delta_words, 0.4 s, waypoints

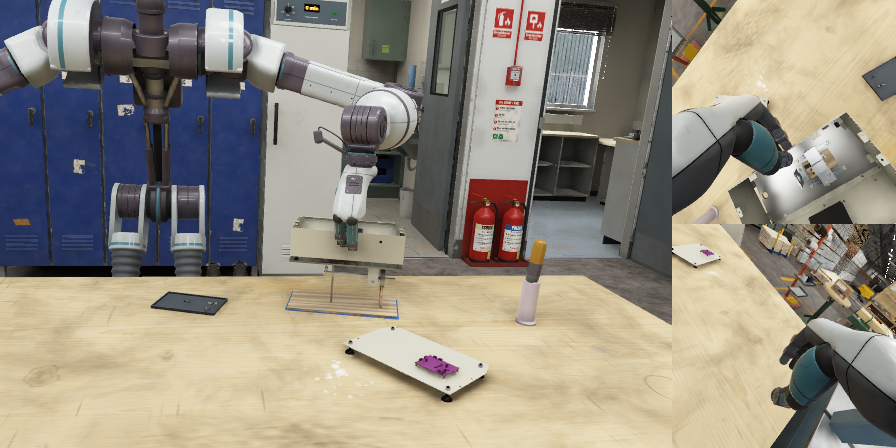R -694 258 1079, 0 100 0, 64 0 -76, 47, tips 21 24 153, 30 91 155, 6 92 154. L 46 346 1287, 6 86 52, 9 -52 85, 2, tips 21 -46 153, 29 -68 154, 6 -69 154. Base. Camera 532, 2 24 97, 100 -6 0

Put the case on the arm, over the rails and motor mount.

R right 0 close 1t500500499i500499500 L down 4 near 1 tipaway 1 close 2t501481494i500511496m500508496 B500500500
